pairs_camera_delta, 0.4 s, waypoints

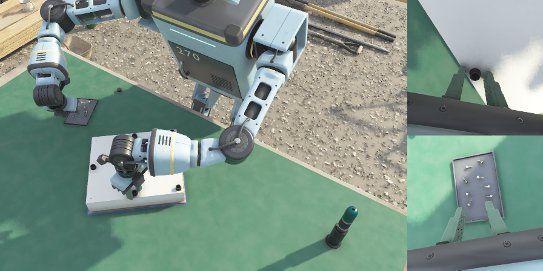R -514 -94 1401, 3 19 98, 100 5 -4, 36. L -221 178 1146, 0 65 76, 55 -63 54, 32. Base. Camera 1819, 0 -65 -76

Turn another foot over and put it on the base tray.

L: position x=+0 y=-23 z=-26 | base forward=+0 left=+0 turn_left=+0.0
